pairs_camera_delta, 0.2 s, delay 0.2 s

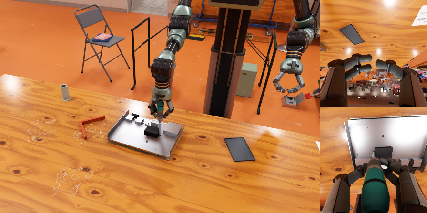R 4 36 1158, -3 83 56, -93 -22 29, 18, tips 0 -18 145, 12 20 146, -12 14 145. L 546 -60 1113, -19 98 2, 95 19 -26, 7, tips 0 12 129, 12 -11 131, -12 -11 131. Base. Camera 827, 2 -82 -57

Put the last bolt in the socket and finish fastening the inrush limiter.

R: position x=+0 y=+3 z=+2 rotation rx=-0.1 ry=+0.0 rz=+0.0 grip=-15 thumb thumb_x=+0 thumb_y=+23 thumb_z=-10 index index_x=+0 index_y=-25 index_z=-11 middle middle_x=+0 middle_y=-13 middle_z=-5 | L: position x=+0 y=+0 z=+0 grip=+1 thumb thumb_x=+0 thumb_y=+0 thumb_z=+0 index index_x=+0 index_y=+0 index_z=+0 middle middle_x=+0 middle_y=+0 middle_z=+0 | base forward=+0 left=+0 turn_left=+0.0
